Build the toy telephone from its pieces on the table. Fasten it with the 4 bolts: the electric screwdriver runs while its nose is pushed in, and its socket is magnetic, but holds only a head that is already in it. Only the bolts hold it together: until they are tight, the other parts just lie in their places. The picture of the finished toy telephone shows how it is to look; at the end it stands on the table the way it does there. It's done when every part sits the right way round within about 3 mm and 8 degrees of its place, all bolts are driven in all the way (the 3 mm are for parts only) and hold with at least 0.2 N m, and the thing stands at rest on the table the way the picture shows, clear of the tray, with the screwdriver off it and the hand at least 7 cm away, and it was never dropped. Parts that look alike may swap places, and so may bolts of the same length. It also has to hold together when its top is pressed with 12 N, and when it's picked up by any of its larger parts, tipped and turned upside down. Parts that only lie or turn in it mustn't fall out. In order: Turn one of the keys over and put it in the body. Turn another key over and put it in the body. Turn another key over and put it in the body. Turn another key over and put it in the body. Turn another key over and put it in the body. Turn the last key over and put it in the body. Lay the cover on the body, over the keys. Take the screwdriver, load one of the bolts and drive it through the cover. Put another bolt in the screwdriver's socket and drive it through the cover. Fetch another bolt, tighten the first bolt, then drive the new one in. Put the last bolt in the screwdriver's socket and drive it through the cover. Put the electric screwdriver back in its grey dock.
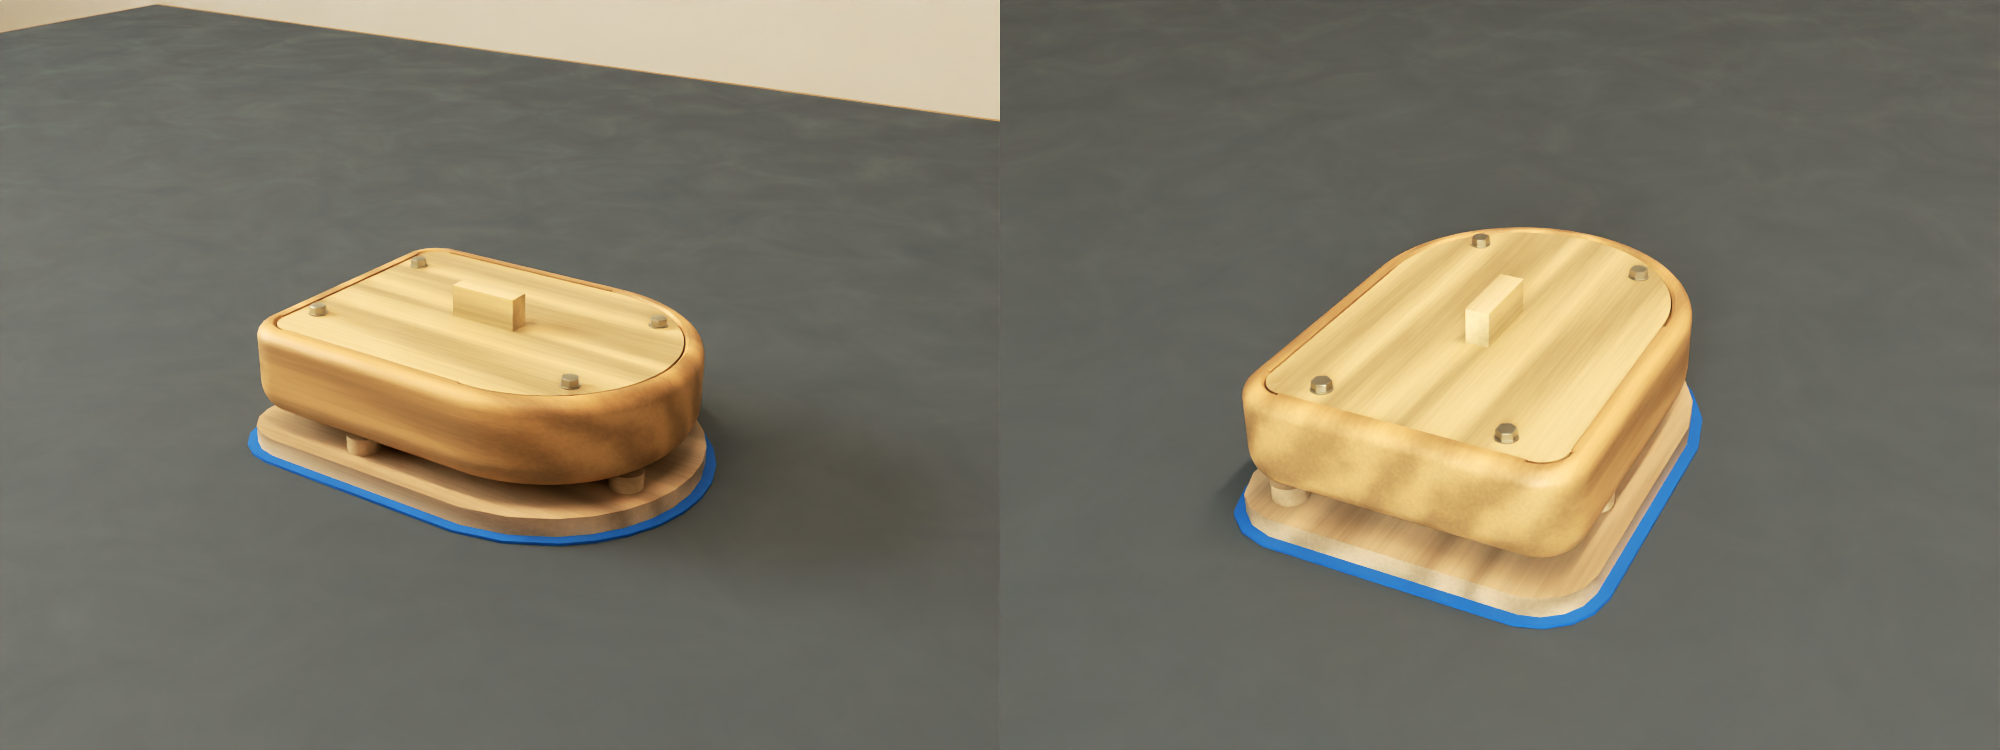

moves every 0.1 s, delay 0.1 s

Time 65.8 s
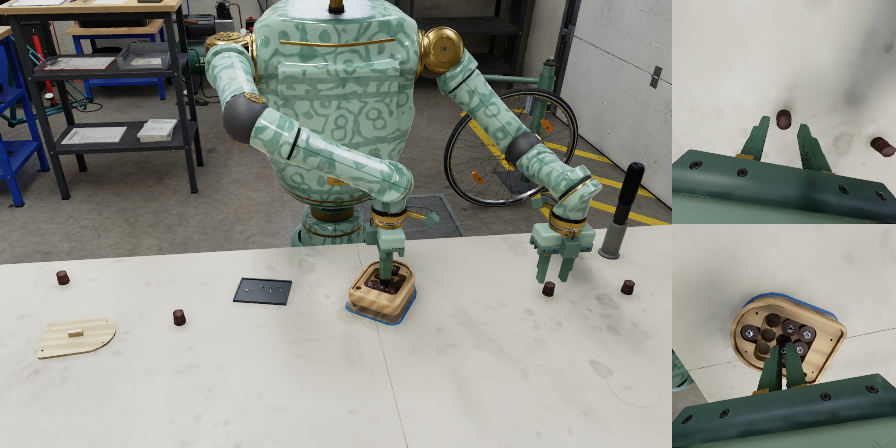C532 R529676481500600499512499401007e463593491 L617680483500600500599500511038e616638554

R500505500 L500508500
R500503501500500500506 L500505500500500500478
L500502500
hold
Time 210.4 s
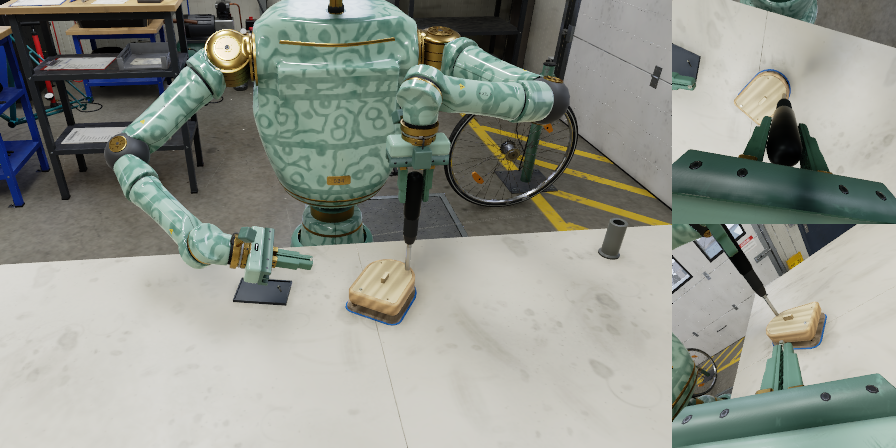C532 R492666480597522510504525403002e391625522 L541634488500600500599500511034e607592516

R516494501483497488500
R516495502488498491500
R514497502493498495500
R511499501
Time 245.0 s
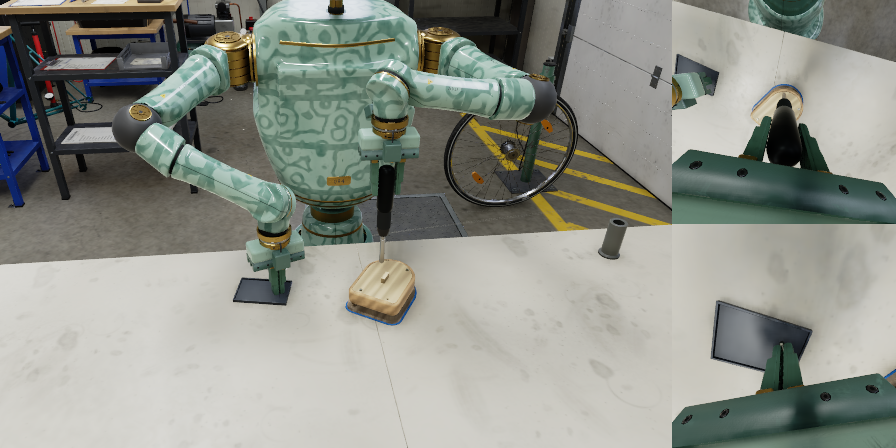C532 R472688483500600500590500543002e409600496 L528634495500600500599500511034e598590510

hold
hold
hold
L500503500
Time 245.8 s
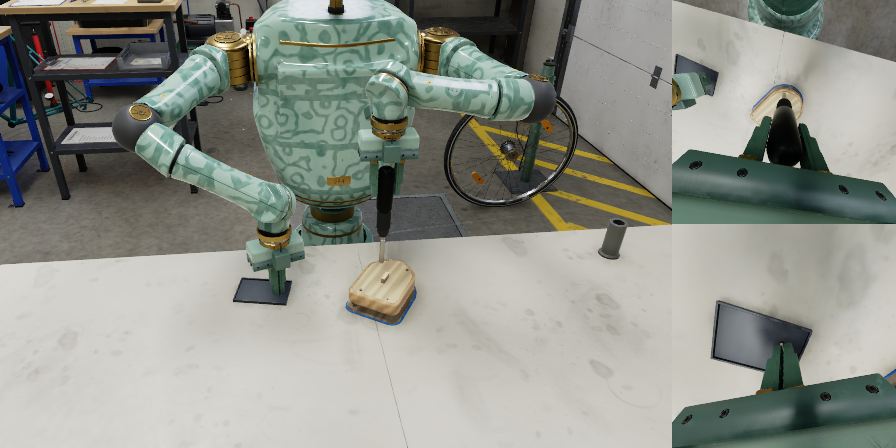C532 R472688483500600500590500543002e409600496 L528634495500600500599500511034e598590510

hold
hold
hold
L500503501
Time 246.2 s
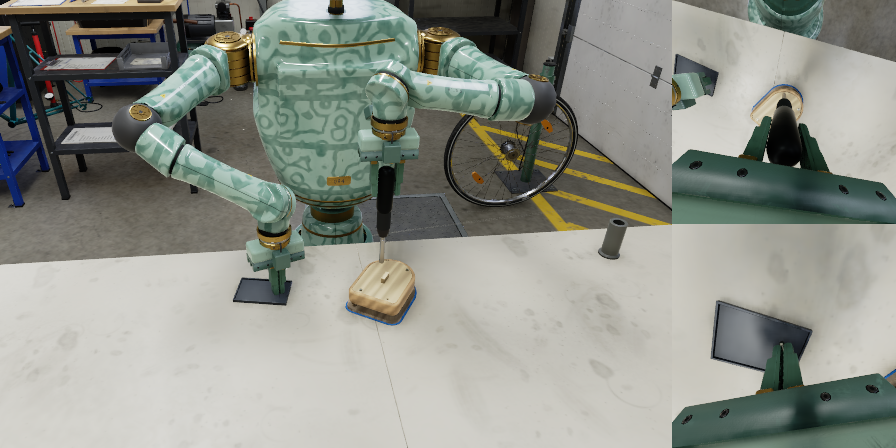C532 R472688483500600500590500543002e409600496 L528634495500600500599500511034e598590510

hold
hold
hold
hold
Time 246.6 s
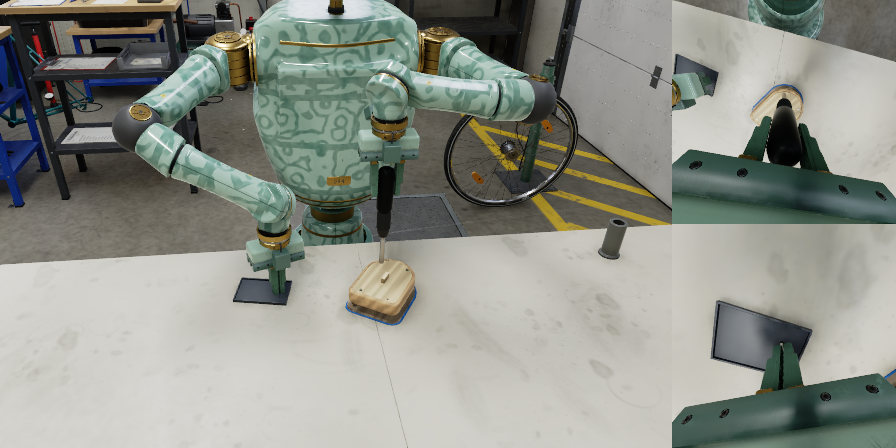C532 R472688483500600500590500543002e409600496 L528634495500600500599500511034e598590510

L500503500
hold
hold
hold
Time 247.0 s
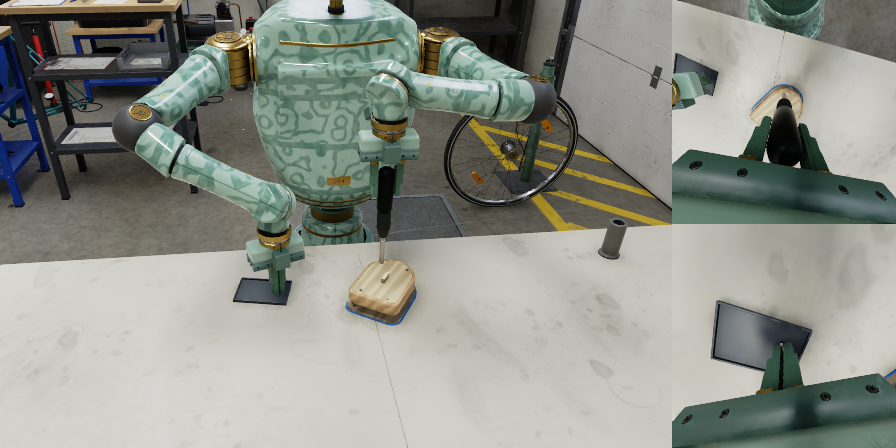C532 R472688483500600500590500543002e409600496 L528634495500600500599500512034e598590510

hold
hold
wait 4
L500495500
L500478500e499487499
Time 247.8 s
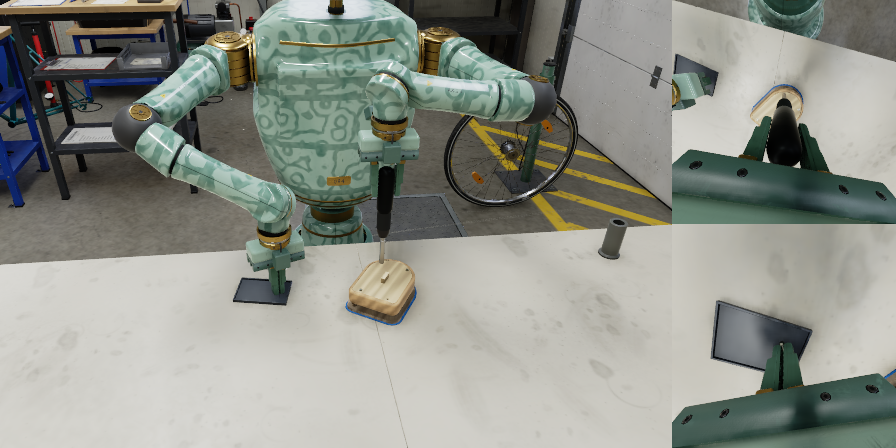C532 R472688483500600500590500543002e409600496 L528634495500600500599500511034e598590510

L500473501
L499483501
L499494500
hold
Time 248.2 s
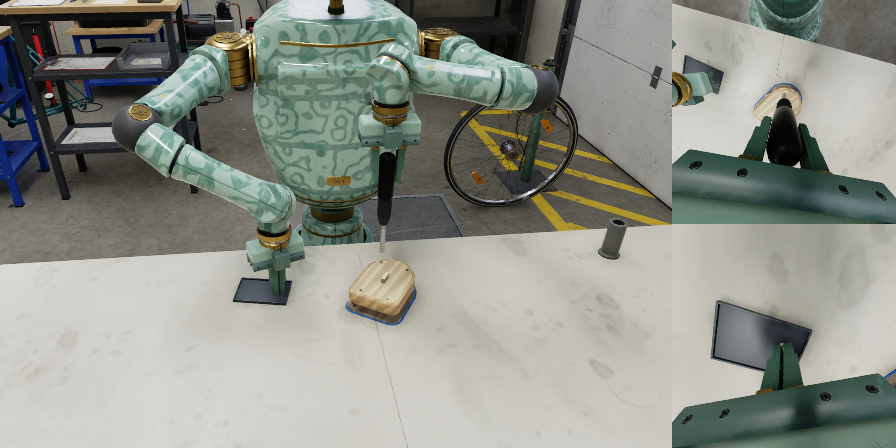C532 R472688483500600500590500543002e409600496 L528627495500600500599500511034e598585510

hold
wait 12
R500500500 L500498500
R500496500 L499495499
R500492500 L495490497
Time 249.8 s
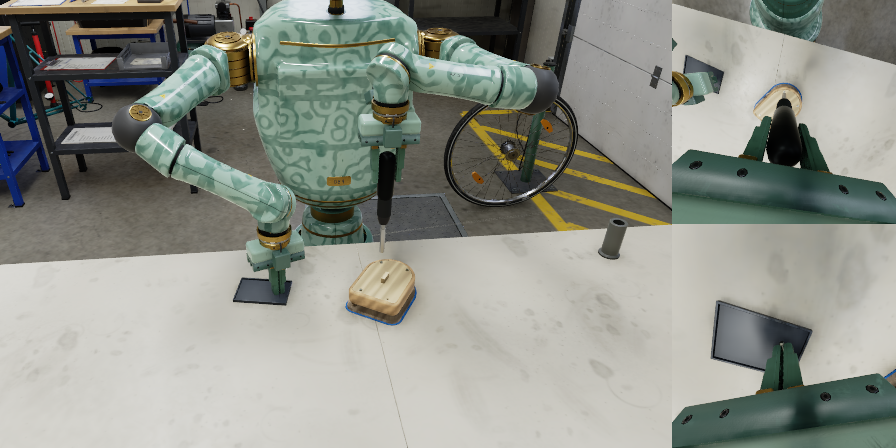C532 R472688483500600500590500543002e409600496 L528626495500600500599500511034e597585510

R501487500501502498500 L488485494
R502485500502505496500 L481481489
R505485500503510493500 L472479484
R507487500504515489500 L466479481
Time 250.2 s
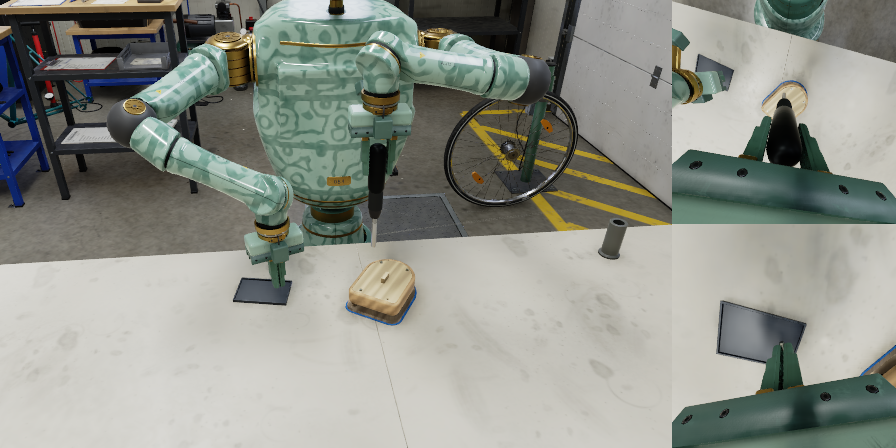C532 R473682483505600502592495538002e407598497 L521619490500600500599500511034e592580508

R509491500505519485500 L464484480e461492491
R511493499507522482500 L467489480
R512493499509524482500 L473494484
R512493499510524482500 L478497488
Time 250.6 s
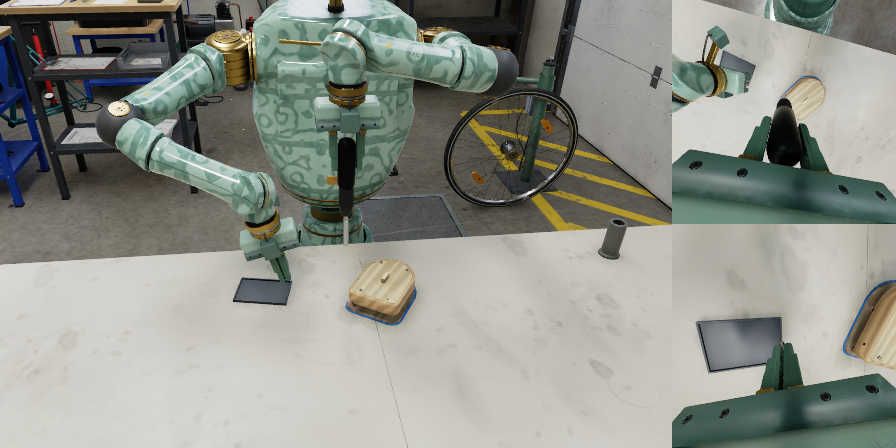C532 R477678483529596506595471507002e399601503 L506613481500600501599500511034e575575504

R512493499512523482500 L485499491
R511493499514522482500 L491500495
R511492499515521482500
R511492498516520482500
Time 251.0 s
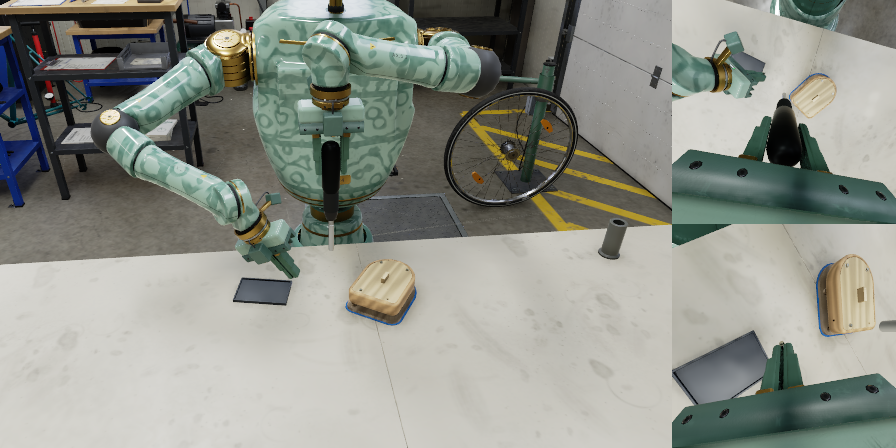C532 R482675482556583509580450467002e392608510 L501614478500600500599500511034e567574503

R511492499518518482500
R510492499519517483500
R510492499521516483500
R510492499522515483500
